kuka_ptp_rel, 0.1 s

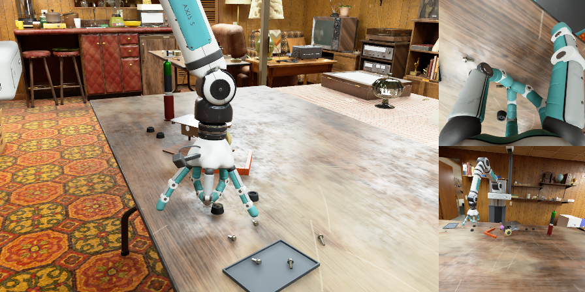R joints 20 53 105 -12 27 -74, 500 -182 35, -10 -6 -99, 41 91 -10, 4, tips 0 -10 131, 96 -31 142, 4 4 131, -8 10 132, -98 -32 141. Torso joints 755. Base. Camera 230 -858 437, 38 86 -35, 92 -40 0

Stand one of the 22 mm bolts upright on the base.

PTP_REL {A1 -2.00, A2 -0.50, A3 0.64, A4 -2.57, A5 0.61, A6 -0.62}
GRIP(0.5)
